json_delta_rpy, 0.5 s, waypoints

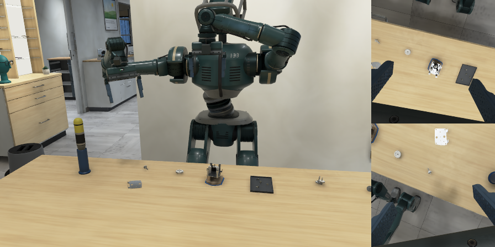R 408 -347 296, 18 21 -96, 55 -83 -8, 110. L 351 -31 379, 0 0 -100, 0 100 0, 110. Base. Camera 1528 118 530, -94 -19 -28, -19 98 -3

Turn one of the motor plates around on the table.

{"right": {"position": {"x": 37.5, "y": 46.6, "z": 32.3}, "rotation": {"roll": -4.1, "pitch": -2.3, "yaw": -33.0}}, "left": {"position": {"x": 0.1, "y": -0.2, "z": -0.5}}}
